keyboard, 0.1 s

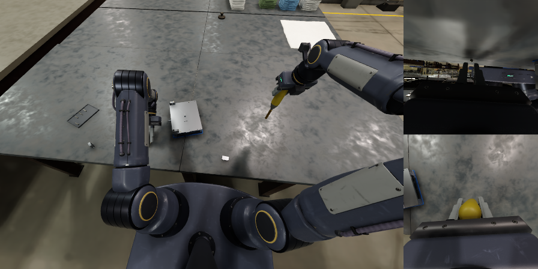R 314 428 450, -3 92 39, 100 1 5, 34. L -267 667 364, -1 53 -85, 100 0 -1, 13. Base. Camera 691, 0 86 51, 100 0 0

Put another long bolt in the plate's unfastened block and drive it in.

R> x34 L> f2 s1
